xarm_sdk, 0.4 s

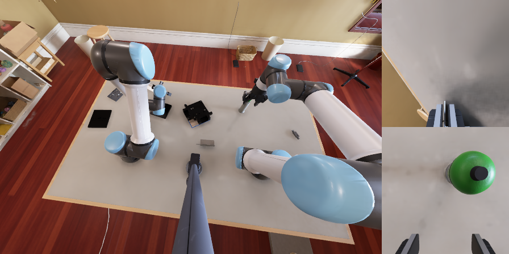R 401 -299 200, 0 1 -100, 0 -100 -1, 58. L 586 355 29, 65 33 -69, -76 33 -56, 6. Camera -100 7 842, 42 5 -91, 12 -99 0
right.set_servo_cartesian([401.3, -299.0, 200.0, -179.7, 0.1, -0.2])
right.set_gripper_position(580)
left.set_servo_cartesian([585.7, 354.6, 29.2, -141.0, 27.9, -92.9])
left.set_gripper_position(58)

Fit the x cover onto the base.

right.set_servo_cartesian([401.2, -299.1, 200.0, -179.7, 0.1, -0.1])
left.set_servo_cartesian([586.6, 355.8, 28.2, -141.0, 28.0, -92.9])
left.set_gripper_position(0)
